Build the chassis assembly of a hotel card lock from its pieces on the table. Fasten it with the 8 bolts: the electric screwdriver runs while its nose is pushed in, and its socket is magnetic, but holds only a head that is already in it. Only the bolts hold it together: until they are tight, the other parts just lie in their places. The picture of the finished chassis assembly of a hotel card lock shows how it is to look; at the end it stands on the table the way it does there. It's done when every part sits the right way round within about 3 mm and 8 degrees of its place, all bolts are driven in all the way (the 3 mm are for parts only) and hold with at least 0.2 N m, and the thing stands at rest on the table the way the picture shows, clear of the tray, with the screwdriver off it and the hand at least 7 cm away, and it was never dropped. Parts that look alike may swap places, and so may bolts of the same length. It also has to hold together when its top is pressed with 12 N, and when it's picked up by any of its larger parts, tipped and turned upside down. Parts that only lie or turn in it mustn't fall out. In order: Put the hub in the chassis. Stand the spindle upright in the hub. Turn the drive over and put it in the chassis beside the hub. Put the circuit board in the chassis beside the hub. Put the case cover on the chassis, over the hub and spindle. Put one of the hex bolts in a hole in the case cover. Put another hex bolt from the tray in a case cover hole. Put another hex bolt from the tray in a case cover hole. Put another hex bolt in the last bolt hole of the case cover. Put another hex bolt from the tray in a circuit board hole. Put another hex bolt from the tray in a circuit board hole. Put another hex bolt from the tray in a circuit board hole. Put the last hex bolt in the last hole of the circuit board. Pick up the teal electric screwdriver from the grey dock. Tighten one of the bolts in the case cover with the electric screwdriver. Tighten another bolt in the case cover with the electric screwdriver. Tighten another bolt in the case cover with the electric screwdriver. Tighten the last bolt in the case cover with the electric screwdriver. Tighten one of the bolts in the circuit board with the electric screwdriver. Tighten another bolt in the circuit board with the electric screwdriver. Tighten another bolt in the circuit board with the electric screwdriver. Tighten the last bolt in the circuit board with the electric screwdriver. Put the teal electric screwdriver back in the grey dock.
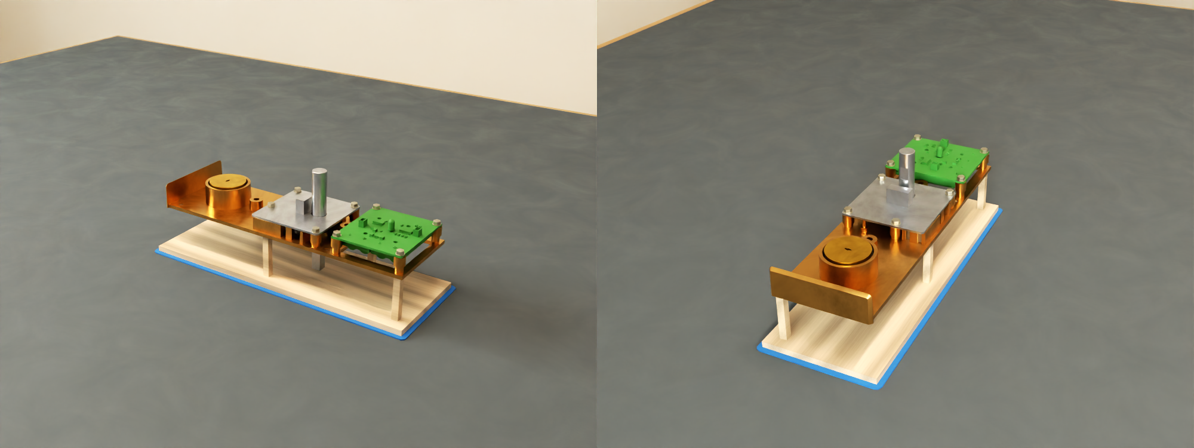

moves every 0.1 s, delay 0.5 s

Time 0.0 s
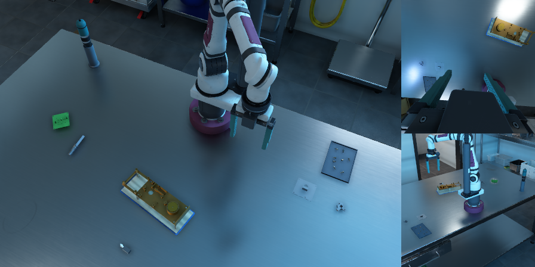C555 R534707387499600501410499544080

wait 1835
R501499499500499500500
R503499498500498500500
R506500495500495500500
R510503492500492500500
R515508489499489500500
R520514487499486499460
R524522485499483499460
R528528484499480499460
R532532484498479499460
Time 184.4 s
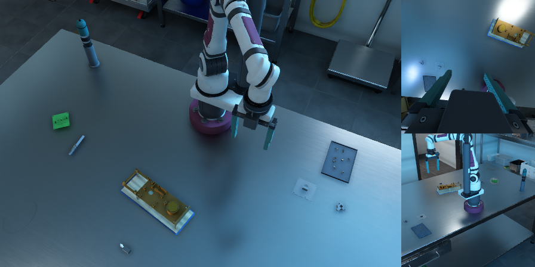C555 R536707385499600501408499540080

R534533484498479499470
R537533486498479499500
R538532487498479499500
R538532488498479499500
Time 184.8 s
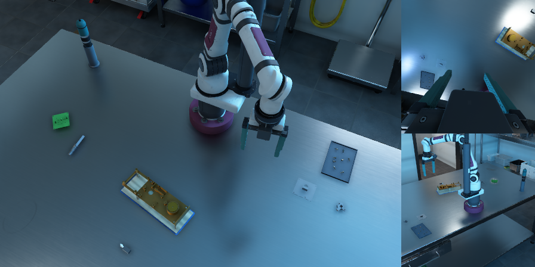C555 R546716379499600500401499515060

R538532488498478499500
R539533488498478499500
R539534489498479499500
R540535492498479498500
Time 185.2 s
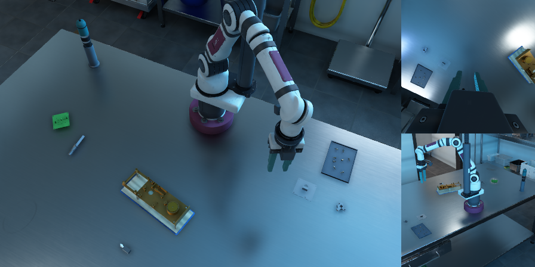C555 R559728374499600499401499489030

R541535494499478498500
R542533496498478499500
R542532498498479499500
R543531500498479498500
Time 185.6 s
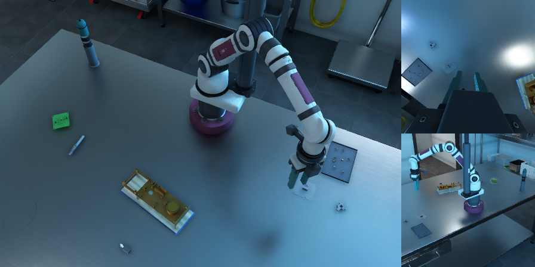C555 R575741370499600497409498459030

R543531501498479498500
R543530502498479499500
R542529502498480499500
R536525503499483498500
